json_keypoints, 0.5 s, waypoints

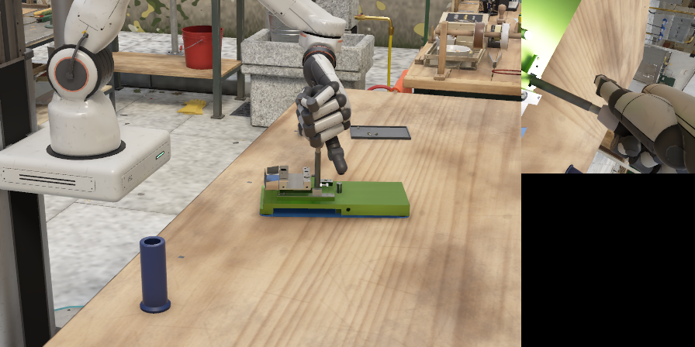R 559 -159 921, -48 -74 -47, 88 -44 -19, 0, tips 93 135 113, 31 49 92, 8 49 78, -17 49 73, -40 54 83. Base. Camera 948 -1615 1415, -27 90 -34, 96 29 0
{"arm": {"points": [616.0, -69.9, 977.8, 550.0, -154.5, 923.2, 567.6, -163.3, 919.3], "thumb": [93.0, 135.0, 112.8], "index": [31.0, 49.0, 91.7], "middle": [8.0, 49.4, 78.4], "ring": [-16.6, 48.9, 72.8], "little": [-40.2, 54.0, 82.7]}, "base": [0.0, 0.0, 0.000]}

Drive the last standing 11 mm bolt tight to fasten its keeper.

{"arm": {"points": [604.6, -23.5, 973.1, 541.7, -120.7, 939.7, 560.2, -130.4, 939.7], "thumb": [91.0, 135.9, 112.9], "index": [31.6, 50.3, 87.3], "middle": [7.6, 52.7, 78.5], "ring": [-16.9, 50.7, 70.4], "little": [-40.2, 55.2, 82.6]}, "base": [0.1, 0.1, 0.000]}
